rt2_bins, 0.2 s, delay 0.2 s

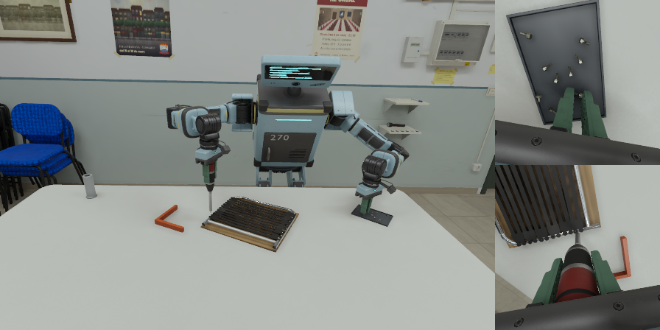R 516 -368 193, -1 0 -100, 88 -48 -1, 37. L 466 282 21, 0 -1 -100, 48 -88 1, 12. Base. Camera 1504 -263 654, -92 3 -38, 3 100 2

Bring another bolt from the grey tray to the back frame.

0 128 128 128 128 128 128 254 128 128 127 128 128 128 234 128 128 128
